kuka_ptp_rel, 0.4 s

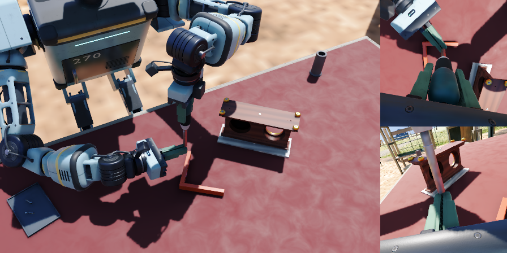R joints 78 17 -52 85 -70 47 -64, 539 92 859, -1 99 -14, 100 1 0, 2. L joints 132 23 -77 86 99 -107 -75, 539 103 1007, -1 -2 -100, -65 76 -1, 34. Torso joints 325. Base. Camera 1166 -195 1727, -60 30 -74, 44 90 0

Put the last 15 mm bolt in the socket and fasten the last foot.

R: PTP_REL {A1 0.61, A2 0.43, A3 -0.67, A4 0.63, A5 0.29, A6 -0.65, A7 0.45}
R: GRIP(0.0)
L: PTP_REL {A1 -6.64, A2 -2.06, A3 10.73, A4 0.29, A5 -6.86, A6 -7.51, A7 1.04}
L: GRIP(0.0)
SET_torso({t1 -2.2})
